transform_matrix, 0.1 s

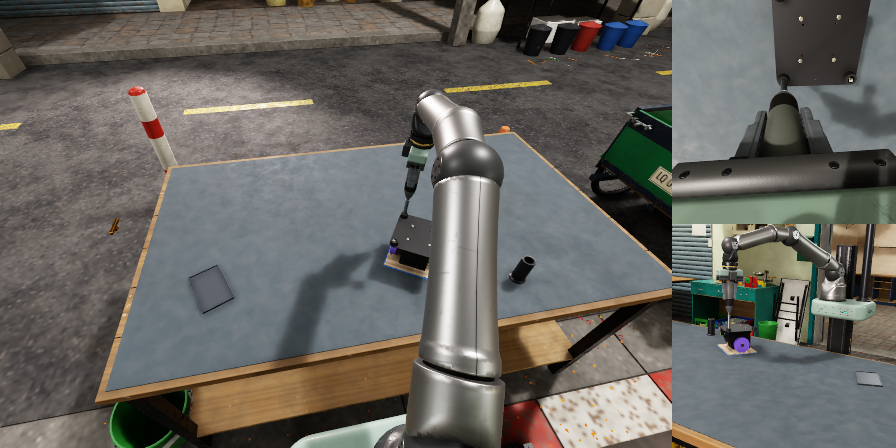R 705 -221 269, 4 2 -100, -87 50 -2, 35. Base. Camera 12 135 841, 69 -13 -71, -18 -98 0
matrix: -0.497 -0.867 0.037 0.705 -0.867 0.498 0.024 -0.221 -0.039 -0.020 -0.999 0.269; gripper: 0.035
base: 0.000 0.000 0.000

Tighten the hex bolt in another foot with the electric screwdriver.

matrix: -0.497 -0.867 0.038 0.705 -0.867 0.498 0.023 -0.221 -0.039 -0.021 -0.999 0.269; gripper: 0.026
